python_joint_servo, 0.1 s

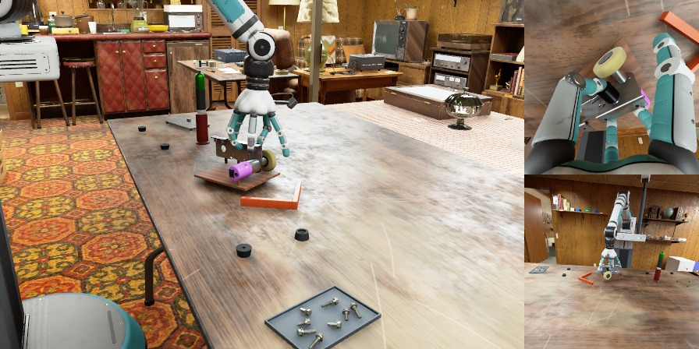R joints 20 55 86 -3 44 134, 601 -201 96, -10 0 -100, -88 -47 9, 41, tips 0 -26 145, 90 -29 145, 17 23 144, -18 25 144, -89 -29 145. Torso joints 755. Base. Camera 178 -1259 437, 37 86 -35, 92 -39 0
arm.servo_j([0.342, 0.951, 1.502, -0.049, 0.776, 2.346])
arm.gripper.move(0.041)
arm.move_thumb(0.000, -0.026, 0.145)
arm.move_index(0.090, -0.029, 0.145)
arm.move_middle(0.017, 0.023, 0.144)
arm.move_ring(-0.018, 0.025, 0.144)
arm.move_little(-0.089, -0.029, 0.145)
torso.move(0.755)
base.move(0.000, 0.000, 0.000)

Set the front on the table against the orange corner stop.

arm.servo_j([0.341, 0.968, 1.488, -0.053, 0.776, 2.348])
arm.gripper.move(0.025)
arm.move_thumb(0.000, -0.003, 0.133)
arm.move_middle(0.026, 0.010, 0.141)
arm.move_ring(-0.028, 0.011, 0.141)
